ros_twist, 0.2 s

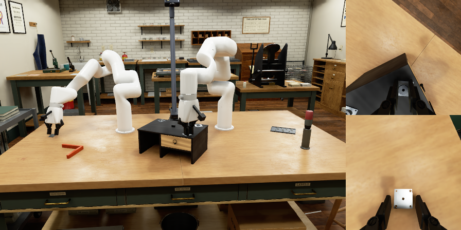R 110 -777 30, 33 -12 -94, -34 -94 0, 48. L 548 40 166, 1 0 -100, 56 -83 0, 19. Camera 1756 -84 585, -96 4 -27, 5 100 -1

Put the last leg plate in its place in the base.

right_twist: {linear: {x: 0.003, y: -0.001, z: -0.003}, angular: {x: 0.00, y: 0.00, z: 0.02}}
right_gripper: {position: 0.008}
left_twist: {linear: {x: 0.000, y: 0.000, z: 0.000}, angular: {x: 0.00, y: 0.00, z: 0.00}}
left_gripper: {position: 0.000}
